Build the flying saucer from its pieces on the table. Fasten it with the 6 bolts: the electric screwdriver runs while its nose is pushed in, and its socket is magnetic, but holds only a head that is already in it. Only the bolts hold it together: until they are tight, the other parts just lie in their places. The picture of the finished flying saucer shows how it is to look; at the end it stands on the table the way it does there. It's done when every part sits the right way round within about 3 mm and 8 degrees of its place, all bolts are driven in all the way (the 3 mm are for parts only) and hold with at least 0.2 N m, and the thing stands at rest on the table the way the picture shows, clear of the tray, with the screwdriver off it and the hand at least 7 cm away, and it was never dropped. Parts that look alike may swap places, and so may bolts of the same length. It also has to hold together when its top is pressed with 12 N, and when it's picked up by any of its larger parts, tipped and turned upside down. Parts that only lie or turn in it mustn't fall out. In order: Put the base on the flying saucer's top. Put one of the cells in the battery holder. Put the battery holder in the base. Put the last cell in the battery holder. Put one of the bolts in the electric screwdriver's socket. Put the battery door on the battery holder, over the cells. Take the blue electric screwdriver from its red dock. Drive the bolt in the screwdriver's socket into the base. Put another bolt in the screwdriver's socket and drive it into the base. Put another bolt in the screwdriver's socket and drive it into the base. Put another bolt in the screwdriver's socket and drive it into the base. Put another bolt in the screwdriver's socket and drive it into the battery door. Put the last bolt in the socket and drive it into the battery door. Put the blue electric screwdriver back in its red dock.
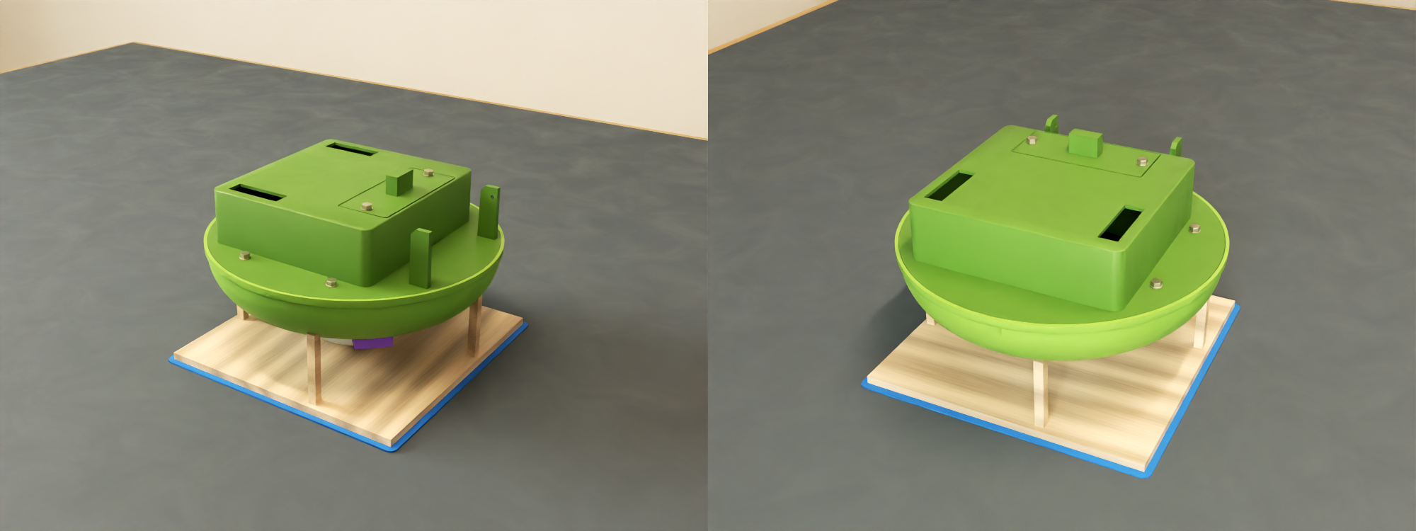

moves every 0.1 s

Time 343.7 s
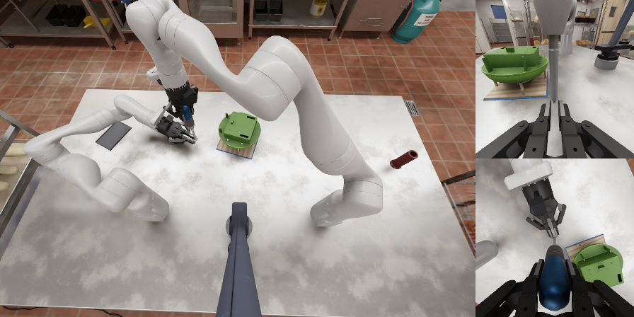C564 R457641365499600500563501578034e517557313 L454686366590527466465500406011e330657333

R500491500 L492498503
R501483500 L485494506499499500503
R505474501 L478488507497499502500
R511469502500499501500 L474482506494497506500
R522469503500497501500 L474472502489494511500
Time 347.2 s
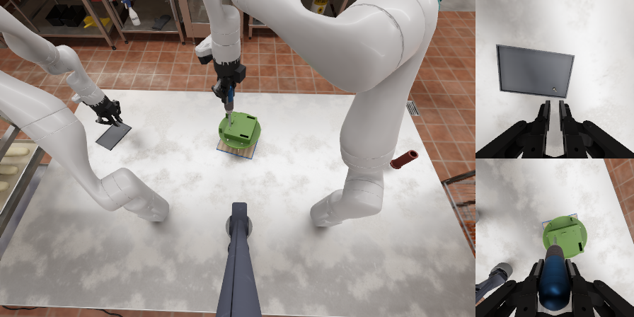C564 R495625371498600500553501585034e543537309 L364686386503600499532500595014e384546341

L498527501500497503500
L500518500
L500508499
hold
hold
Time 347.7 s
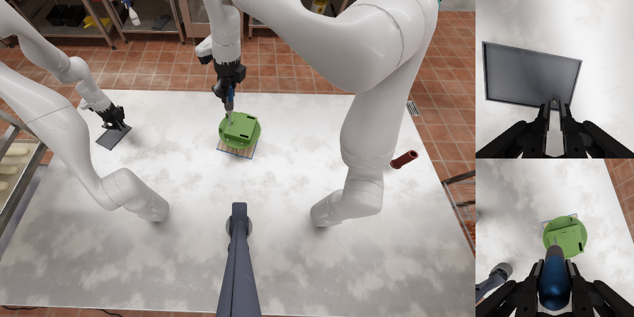C564 R495625371498600500553501585034e543537309 L364694386500600499529501596014e383549346

hold
hold
hold
hold
hold
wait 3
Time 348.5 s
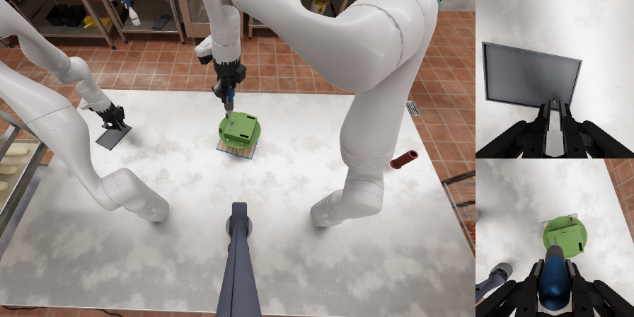C564 R495625371498600500553501585034e543537309 L364694386500600499529501596014e383549346

hold
hold
hold
hold
hold
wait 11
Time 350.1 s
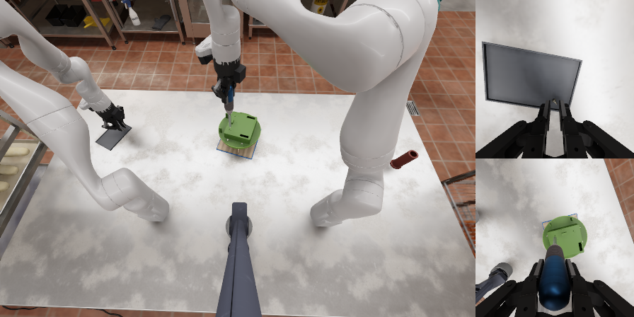C564 R495625371498600500553501585034e543537309 L364694386500600499529501596014e383549346

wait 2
R499500500 L500502500
R498503500 L500505500500501500500
R498505500 L501507499
R499505500 L500506500
R499503501 L500505500
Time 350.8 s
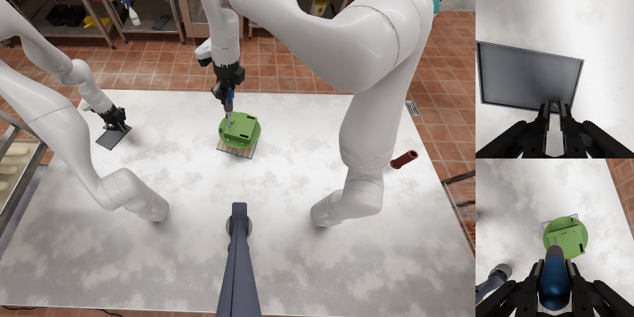C564 R494627371498600500553501585034e543537310 L364696386500600499530501595014e382551347

R499503500e496502498 L500505500
L500504500
R500500500
L500501500500500500493
R501499500 L500501500500500500493
